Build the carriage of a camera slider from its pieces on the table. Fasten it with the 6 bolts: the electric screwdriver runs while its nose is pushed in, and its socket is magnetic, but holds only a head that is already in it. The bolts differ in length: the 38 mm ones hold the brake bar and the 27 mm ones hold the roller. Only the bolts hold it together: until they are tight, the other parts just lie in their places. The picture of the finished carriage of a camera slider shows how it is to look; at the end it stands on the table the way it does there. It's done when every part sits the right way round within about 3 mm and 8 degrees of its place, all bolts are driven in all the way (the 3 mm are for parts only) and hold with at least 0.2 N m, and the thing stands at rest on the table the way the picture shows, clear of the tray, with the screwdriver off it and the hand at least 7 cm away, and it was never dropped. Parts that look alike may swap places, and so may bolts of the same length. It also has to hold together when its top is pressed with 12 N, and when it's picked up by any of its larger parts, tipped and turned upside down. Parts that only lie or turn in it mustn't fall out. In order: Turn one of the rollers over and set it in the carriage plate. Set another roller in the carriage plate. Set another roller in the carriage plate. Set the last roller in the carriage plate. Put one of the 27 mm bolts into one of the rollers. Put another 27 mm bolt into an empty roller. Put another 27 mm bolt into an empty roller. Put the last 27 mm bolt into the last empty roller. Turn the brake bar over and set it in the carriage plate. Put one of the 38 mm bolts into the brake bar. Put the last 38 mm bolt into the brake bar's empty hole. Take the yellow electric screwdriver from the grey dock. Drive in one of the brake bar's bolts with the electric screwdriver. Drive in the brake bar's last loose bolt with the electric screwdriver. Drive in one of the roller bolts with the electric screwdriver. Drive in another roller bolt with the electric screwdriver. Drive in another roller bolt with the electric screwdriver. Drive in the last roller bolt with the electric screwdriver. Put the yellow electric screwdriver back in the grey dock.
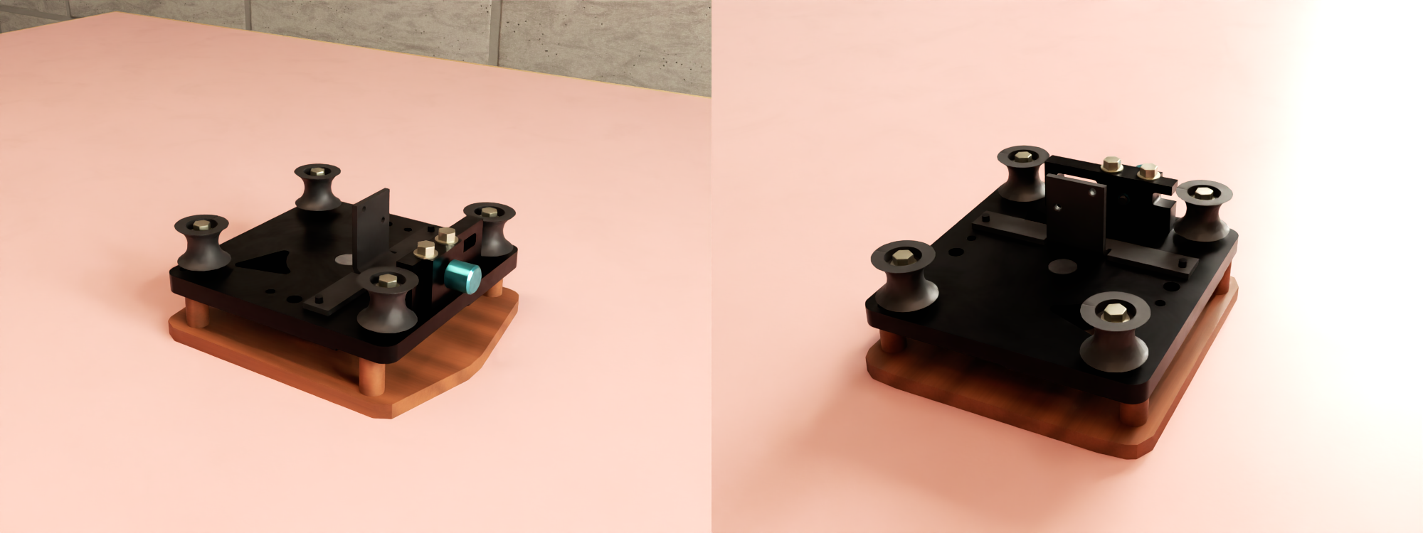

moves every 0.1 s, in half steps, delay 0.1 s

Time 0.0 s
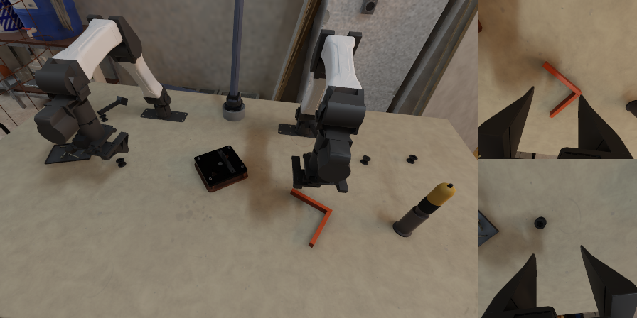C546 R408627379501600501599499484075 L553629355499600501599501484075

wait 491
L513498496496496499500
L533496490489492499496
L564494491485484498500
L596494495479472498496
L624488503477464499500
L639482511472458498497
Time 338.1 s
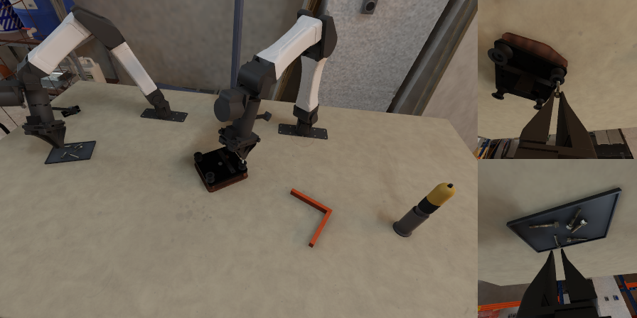C546 R343645399503585448599503511013 L505633377476595482564502423010

R503552495
R504554499 L499512502
R506550500 L501512502
R504544501 L502514501
R504538501504502499500 L502514501
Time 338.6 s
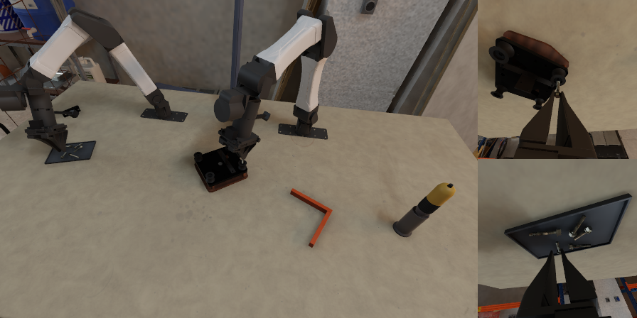C546 R343650398503586448599503511013 L505633377476595482567503426010

R502532501 L502514499
L502514499
L502516499
L502518501
hold
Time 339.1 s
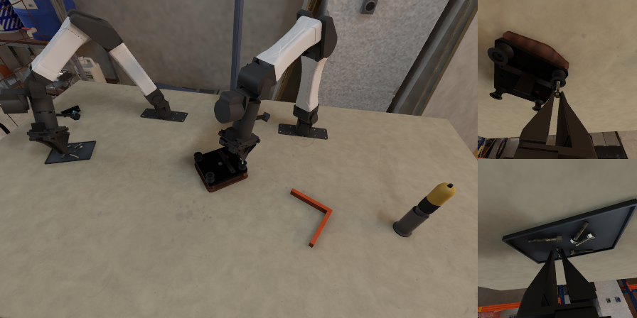C546 R343652398503585448599503510013 L505634377476595482567503426010

R507522502505500496500
L502510499
hold
hold
hold
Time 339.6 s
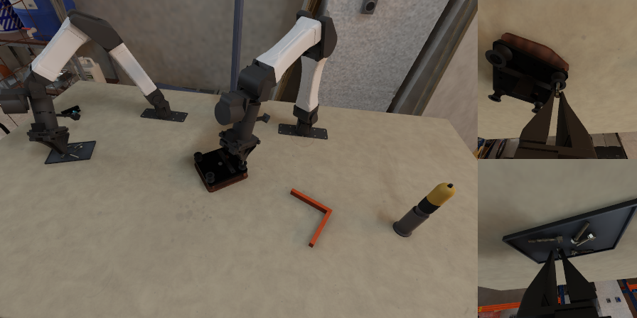C546 R343652398503585448599503510013 L505636377476595482567503426010

hold
hold
hold
hold
hold
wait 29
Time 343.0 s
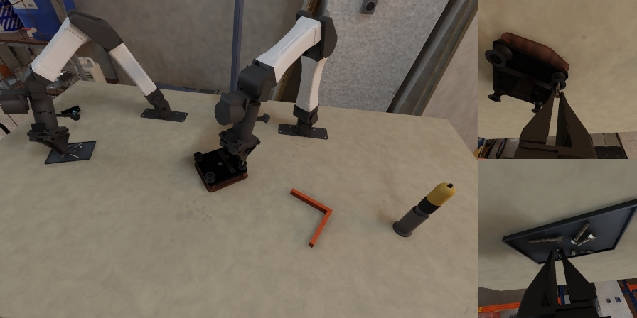C546 R343652398503585448599503510013 L505636377476595482567503426010

hold
hold
hold
hold
hold
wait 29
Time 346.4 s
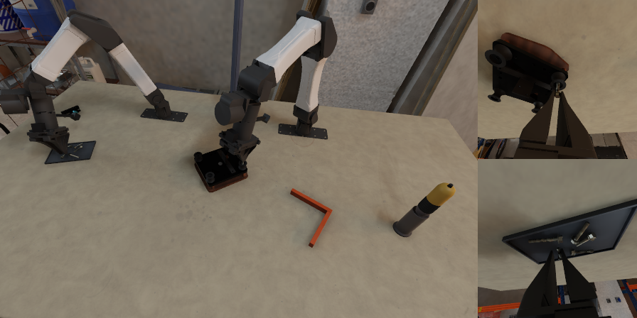C546 R343652398503586448599503510013 L505636377476595482567503426010

R507520502503500497494
hold
hold
hold
R503520503504500499495
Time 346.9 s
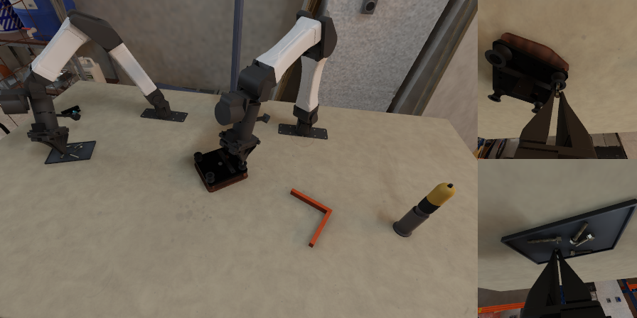C546 R343652398503585448599503510005 L505636377476595482567503426010

hold
hold
hold
hold
hold
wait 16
